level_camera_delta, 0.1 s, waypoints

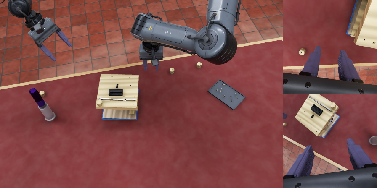R -341 772 710, 46 86 -24, -70 18 -70, 72. L 10 925 745, 0 100 1, -100 0 4, 39. Base. Camera 1078, -3 84 55, 100 4 0

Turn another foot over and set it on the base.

R500500500501501500500 L546527538500500501504
